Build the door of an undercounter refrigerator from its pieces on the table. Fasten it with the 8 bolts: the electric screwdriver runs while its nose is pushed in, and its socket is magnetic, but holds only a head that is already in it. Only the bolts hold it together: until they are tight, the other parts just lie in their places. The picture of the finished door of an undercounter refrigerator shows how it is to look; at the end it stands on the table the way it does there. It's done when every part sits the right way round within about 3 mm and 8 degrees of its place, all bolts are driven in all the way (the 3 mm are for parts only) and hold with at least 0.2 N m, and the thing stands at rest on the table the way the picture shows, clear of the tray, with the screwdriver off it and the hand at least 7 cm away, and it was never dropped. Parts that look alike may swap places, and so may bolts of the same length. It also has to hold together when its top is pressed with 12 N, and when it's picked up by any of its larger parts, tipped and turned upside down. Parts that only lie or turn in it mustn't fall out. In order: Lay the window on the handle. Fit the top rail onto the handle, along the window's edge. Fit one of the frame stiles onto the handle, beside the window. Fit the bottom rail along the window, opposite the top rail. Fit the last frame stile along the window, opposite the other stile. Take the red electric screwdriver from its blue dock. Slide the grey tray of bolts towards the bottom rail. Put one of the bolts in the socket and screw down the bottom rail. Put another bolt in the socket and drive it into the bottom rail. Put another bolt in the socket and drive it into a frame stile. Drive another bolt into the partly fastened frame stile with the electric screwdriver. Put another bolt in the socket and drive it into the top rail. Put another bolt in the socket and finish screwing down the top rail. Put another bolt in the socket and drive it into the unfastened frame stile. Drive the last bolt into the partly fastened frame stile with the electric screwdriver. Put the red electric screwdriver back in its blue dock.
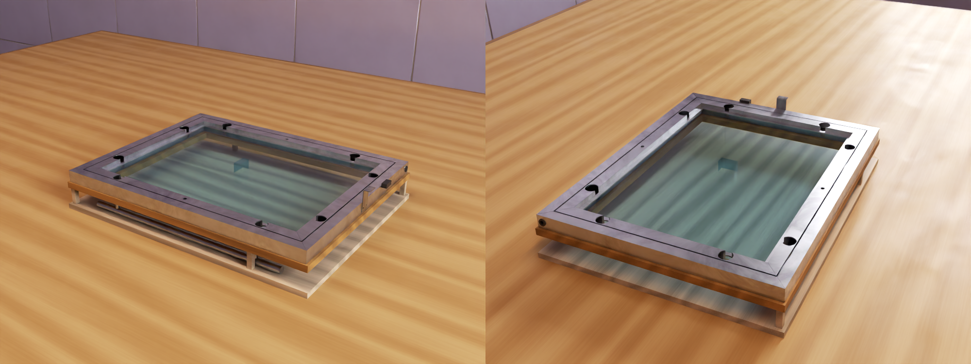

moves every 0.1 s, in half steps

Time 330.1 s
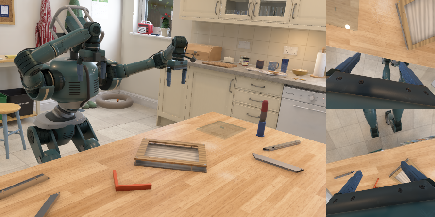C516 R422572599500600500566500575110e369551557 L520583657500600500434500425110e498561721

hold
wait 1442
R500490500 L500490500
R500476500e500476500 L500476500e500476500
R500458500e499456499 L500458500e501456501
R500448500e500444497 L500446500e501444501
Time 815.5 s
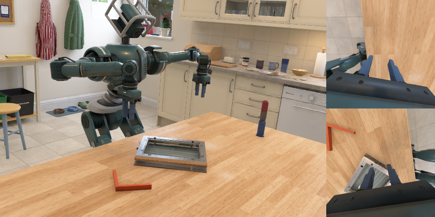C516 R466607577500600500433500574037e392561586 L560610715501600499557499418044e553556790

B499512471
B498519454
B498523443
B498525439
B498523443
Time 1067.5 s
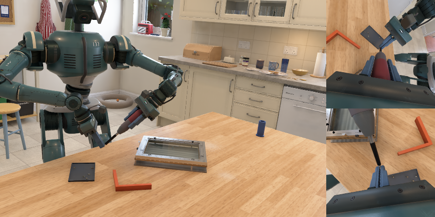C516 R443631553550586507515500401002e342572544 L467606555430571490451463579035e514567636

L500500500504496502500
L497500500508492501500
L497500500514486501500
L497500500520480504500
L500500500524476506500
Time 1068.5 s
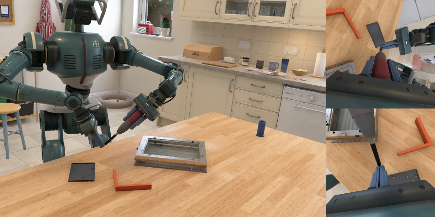C516 R443631553550586507515500401002e342571543 L467607555430571490432439541035e515564636

L499498499525472504500
L500498500525472504500
L500498500527472506500
L500498500527472506500
L500498500525474504500
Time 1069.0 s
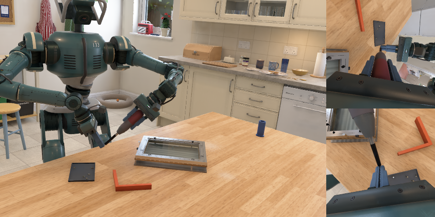C516 R443631553550586507515500401002e342571543 L467607555430571489429430507035e515563636

L500498500525474504500
L500498500525474504500
L500498500524474506500
L500498500522476504500
L500498500517480504500
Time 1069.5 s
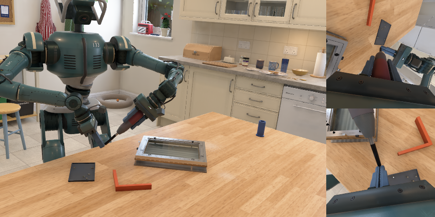C516 R443631553550586508515500401002e342572543 L467607556430571489433430475035e515562636

L500498500511486504500
L501498499505492503500
hold
hold
hold
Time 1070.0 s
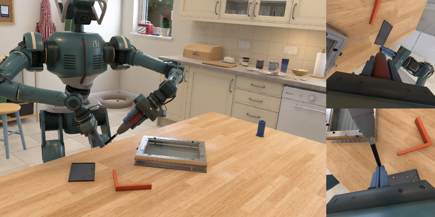C516 R443631552550586507515500401002e342571543 L468607556430570489436431466035e515562636

hold
hold
hold
hold
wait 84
R500502500500500500514
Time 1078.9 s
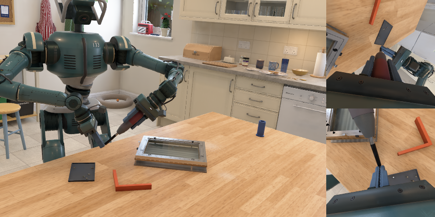C516 R443631552550586507515500401002e342572543 L468607556430570489436431467035e515562636

R500502500500500500508
hold
hold
L499498501
L499498501501500499500
hold
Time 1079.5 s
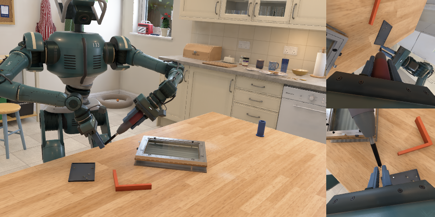C516 R443631553550586507515500401010e342572543 L468607555430570488436431466035e515562636

hold
hold
hold
hold
hold
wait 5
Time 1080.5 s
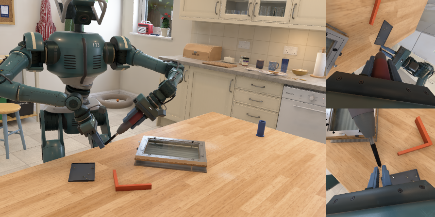C516 R443631552550586507515500401010e342572543 L467607555430571489436431466035e515562636

hold
hold
hold
hold
hold
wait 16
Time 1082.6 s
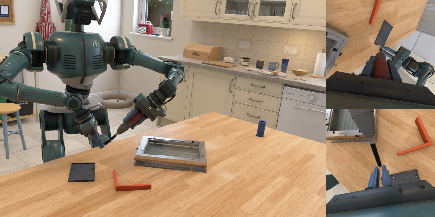C516 R443631552550586507515500401010e342572543 L467607555430571489436431466035e515562636

hold
hold
hold
hold
hold
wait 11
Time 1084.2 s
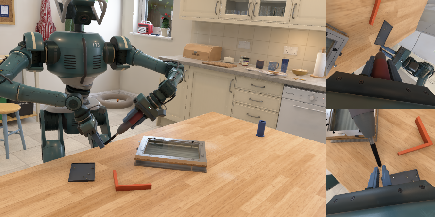C516 R443631552550586507515500401010e342572543 L467607555430571489436431466035e515562636

hold
hold
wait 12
R497502500 L504494502
R492510499 L513486502e503488503
R488514495503506503500 L522482513499502496500
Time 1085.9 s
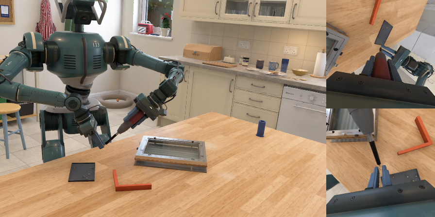C516 R443632552550586508515500401010e341572543 L468606556430571489436431466035e515561636

R488512489504516504500 L529484536499506487500
R491508487505526506500 L535490560499510477500
R492504485507530507500 L537490574499514472500
R493502483508534509500 L538492582501516467500
R493502483508534509500 L537494584499516466500e521464559
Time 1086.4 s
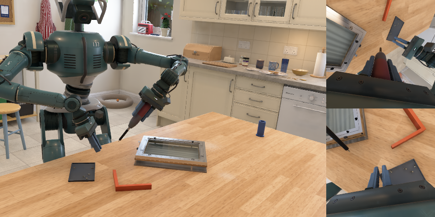C516 R440634549546589501492506400010e341572544 L477603571446584494420446474035e521554648

R493504483508534509500 L539494586499516466500
R493504483508534509500 L539492586501516467500
R494504481508534509500 L540492585501516467500
R493504480508534509500 L542492580499516466500
R491504481508534509500 L542492580499516466500
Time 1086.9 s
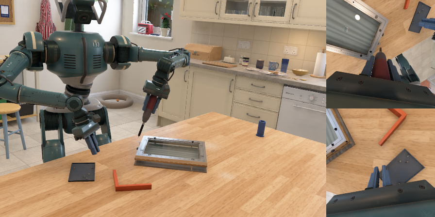C516 R438635544538592495461511409010e343573544 L488602593474597498404474487035e525548666

R493504483507534507500 L539490580501516467500
R493504483507534507500 L534496574500514470500
R493502483508534509500 L525506558500512476500
R493502483508534509500 L516516539501508483500
R495504483508534509500 L507524520
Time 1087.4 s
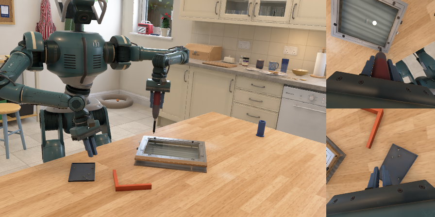C516 R436636539529595491434513426010e346574544 L496603610498600499400498498035e524547680

R494504484508534509500 L502520509
R491504484508534509500 L500510503
R491504484508534509500e516496497
R494504484508534509500 Le500496497
R494504484508534509500
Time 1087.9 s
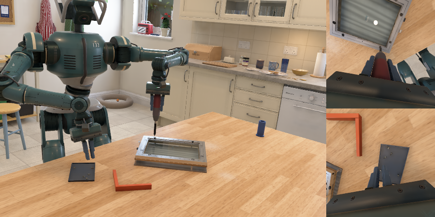C516 R435637535518598491413512451010e350573544 L496606611499600500400499499035e524548681

R494504484507534507500
R492506485508534509500
R494502484508534509500
R494500484508534509500
R492502485508534509500
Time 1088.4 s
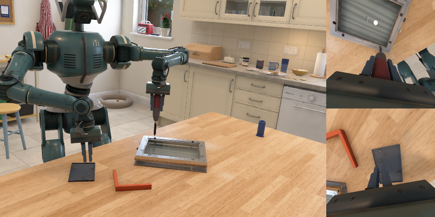C516 R433638531508600495402507481010e355573545 L496606611499600500400499499035e524548681

R492504485507534507500
R492506485507532507500
R494514487507528507500
R495528491505522506500
R497536497503512503500
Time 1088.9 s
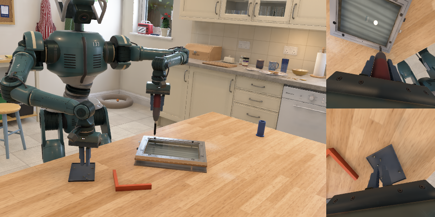C516 R431641527501600500400501509010e359575546 L496606611499600500400499499035e524548681

R497532500
R499520499
R500510500500500500500
hold
hold
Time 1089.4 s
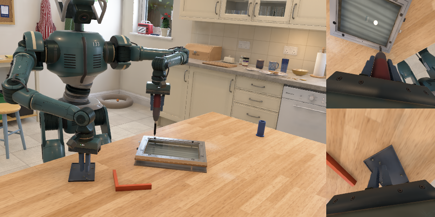C516 R431646527500600500401500511010e360577547 L496606611499600500400499499035e524548681

hold
hold
hold
hold
hold
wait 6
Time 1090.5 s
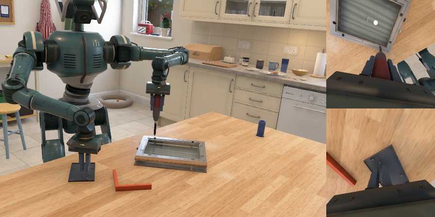C516 R431646527500600500401500511010e360577547 L496606611499600500400499499035e524548681

hold
hold
hold
hold
hold
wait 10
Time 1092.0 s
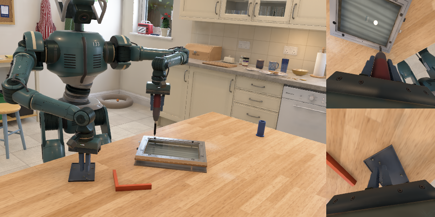C516 R431646527500600500401500511010e360577547 L496606611499600500400499499035e524548681

hold
hold
hold
hold
hold
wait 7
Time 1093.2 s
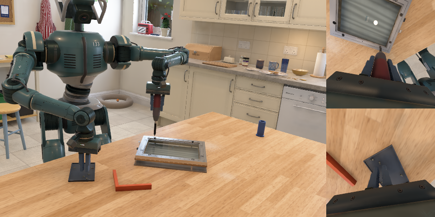C516 R431646527500600500401500511010e360577547 L496606611499600500400499499035e524548681

R499502499
R500502497
R499506496
R500508494
R500510494
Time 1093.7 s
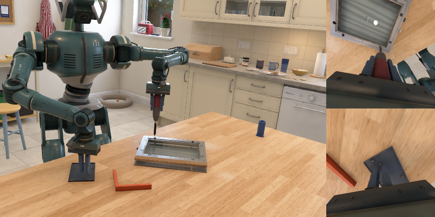C516 R431648526500600500401500511010e360577547 L496606611499600500400499499035e524548681

R500510494
R498510494
R498512494
R499512496
R500510500
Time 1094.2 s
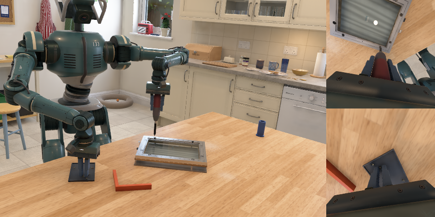C516 R431650525500600500401500511010e361578548 L496606611499600500400499499035e524548681

R501508501499500499500
R500506500
R500506500
R499506499
R500500500
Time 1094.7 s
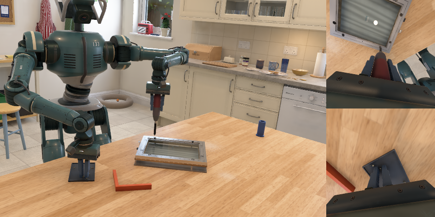C516 R431652525501600500401501511010e361579548 L496606611499600500400499499035e524548681

hold
hold
hold
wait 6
R499500501500500500490
hold
